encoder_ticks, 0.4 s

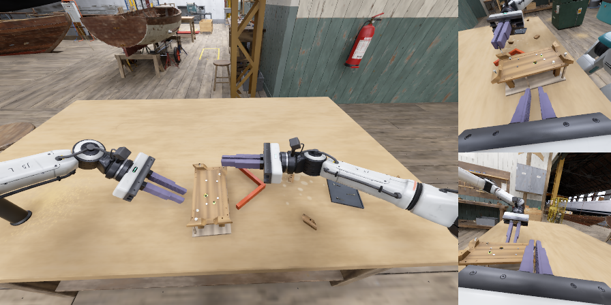R joints 57 45 -79 89 -15 36 -103, 513 -4 880, 17 98 -10, 99 -17 0, 6. L joints 77 59 -97 95 -46 54 -82, 441 140 804, -7 -76 -64, -100 9 0, 20. Torso joints 279. Base. Camera 153 -3 1253, 73 -2 -68, -3 -100 0
2700,2560,1152,3059,1872,2458,873,6,2928,2720,943,3133,1525,2662,1113,20,279,0,0,2048

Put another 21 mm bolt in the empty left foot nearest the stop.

2696,2557,1154,3053,1871,2461,869,0,2928,2720,943,3133,1525,2662,1113,20,279,0,0,2048
